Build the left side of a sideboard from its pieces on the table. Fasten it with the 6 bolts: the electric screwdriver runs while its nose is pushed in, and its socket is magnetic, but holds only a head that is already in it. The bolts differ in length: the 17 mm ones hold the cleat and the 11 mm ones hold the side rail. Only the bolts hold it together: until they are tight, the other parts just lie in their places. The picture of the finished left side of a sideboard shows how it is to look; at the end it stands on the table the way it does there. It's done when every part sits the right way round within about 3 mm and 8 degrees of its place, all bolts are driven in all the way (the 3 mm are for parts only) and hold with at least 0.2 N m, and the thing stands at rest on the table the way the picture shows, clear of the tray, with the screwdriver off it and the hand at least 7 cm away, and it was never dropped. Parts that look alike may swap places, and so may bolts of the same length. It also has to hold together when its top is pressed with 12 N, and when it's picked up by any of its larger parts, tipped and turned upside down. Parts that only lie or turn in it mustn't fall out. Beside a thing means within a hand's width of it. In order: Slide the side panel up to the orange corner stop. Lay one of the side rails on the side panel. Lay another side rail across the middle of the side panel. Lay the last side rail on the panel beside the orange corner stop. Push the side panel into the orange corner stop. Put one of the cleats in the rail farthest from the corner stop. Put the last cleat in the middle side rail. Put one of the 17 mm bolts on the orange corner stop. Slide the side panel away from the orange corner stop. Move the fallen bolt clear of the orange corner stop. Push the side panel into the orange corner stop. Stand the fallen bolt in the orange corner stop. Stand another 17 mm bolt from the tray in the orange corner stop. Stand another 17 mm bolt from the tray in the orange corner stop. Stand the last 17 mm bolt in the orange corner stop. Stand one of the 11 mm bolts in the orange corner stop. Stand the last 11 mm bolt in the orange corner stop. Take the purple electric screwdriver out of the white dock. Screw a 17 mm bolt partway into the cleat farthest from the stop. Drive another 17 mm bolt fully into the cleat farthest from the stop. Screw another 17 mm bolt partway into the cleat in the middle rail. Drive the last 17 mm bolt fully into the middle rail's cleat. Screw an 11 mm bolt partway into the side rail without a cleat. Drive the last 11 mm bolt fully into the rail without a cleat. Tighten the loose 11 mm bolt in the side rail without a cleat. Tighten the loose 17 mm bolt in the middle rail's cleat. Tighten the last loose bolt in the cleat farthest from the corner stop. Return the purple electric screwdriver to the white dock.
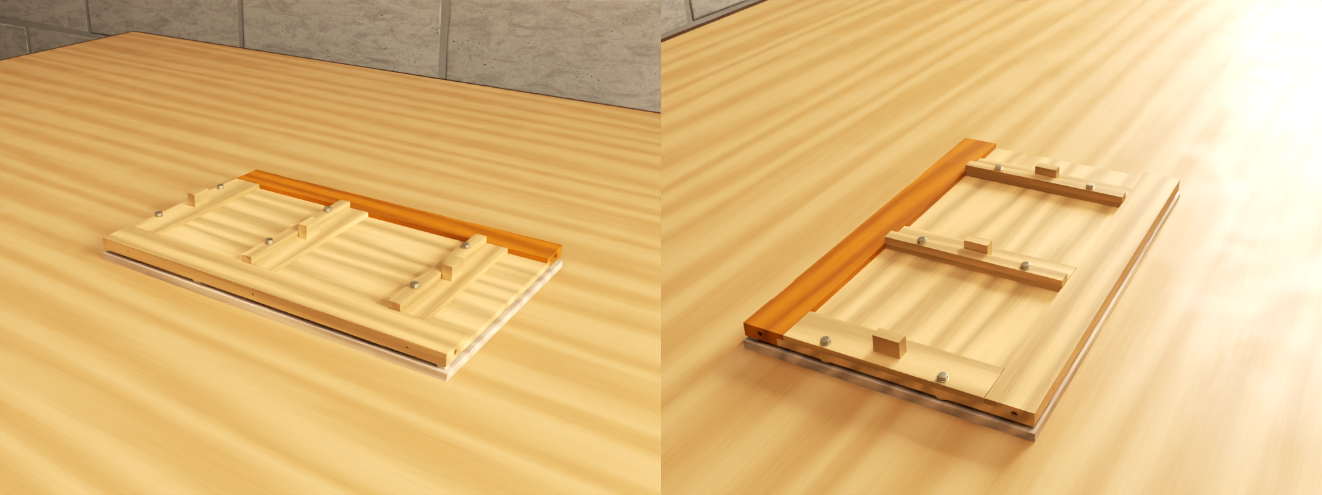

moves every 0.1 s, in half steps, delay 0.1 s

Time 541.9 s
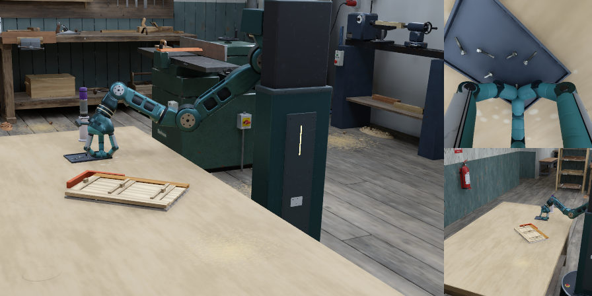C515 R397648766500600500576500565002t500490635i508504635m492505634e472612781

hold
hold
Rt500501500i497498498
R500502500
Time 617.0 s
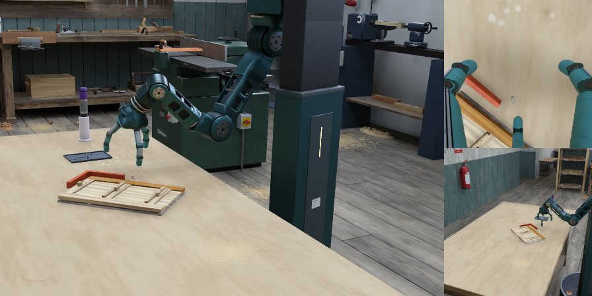C515 R429629723491598516599510498133t500425652i565537652m435537652e498611743

R535496436486516493500t500506500i489494500m511494500
R539488432484518493500t500505500i489494500m510494500
R537478436486518493500t500506500i489494500m510494500
R533474444488516495500t500507500i489494500m511494500
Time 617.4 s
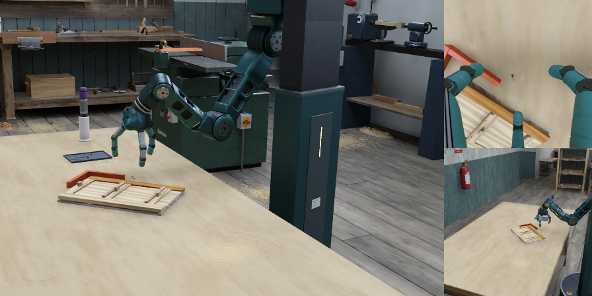C515 R436629710496600507599505487108t500434652i552530652m448530652e499609738

R522478461492510496500t500509500i489494500m511494500
R513488477494506496500t500509500i489494495m510494497
R506494492t500509500i490494491m510494492
Rt500509500i490494486m510494487
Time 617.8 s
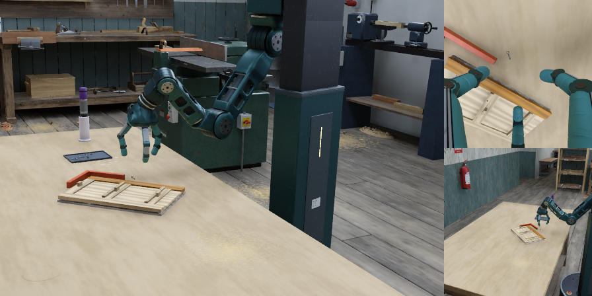C515 R442625701499600500598501478082t500443652i539523651m460523652e498606733

Rt500511499i490494488m511494487
R500500500t500512494i491495493m510494492
Rt500512489i491495497m509495496
Rt500512486i495497500
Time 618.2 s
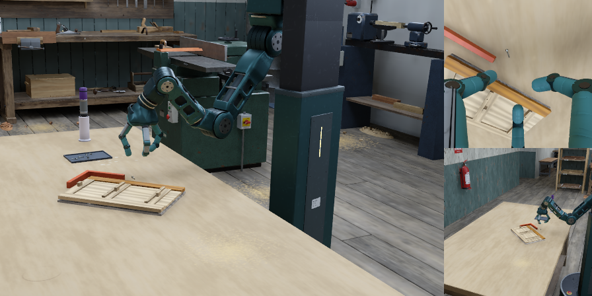C515 R442624701500600500598500478053t500456651i526515637m473515638e498606733

Rt500511490i495497500m505497500
Rt500509495m503498500
Rt500507498
Rt500506500
